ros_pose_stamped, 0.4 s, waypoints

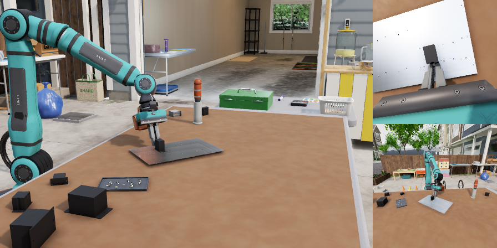R 623 8 31, 25 -26 -93, -72 -69 -1, 6. Camera 1116 -1372 475, -25 94 -25, 97 26 0
pose: {position: {x: 0.6229, y: 0.0080, z: 0.0314}, orientation: {x: 0.904, y: -0.385, z: 0.170, w: 0.069}}
gripper: {position: 0.0060}

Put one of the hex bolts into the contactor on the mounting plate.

pose: {position: {x: 0.6248, y: 0.0062, z: 0.0236}, orientation: {x: 0.906, y: -0.380, z: 0.171, w: 0.072}}
gripper: {position: 0.0000}
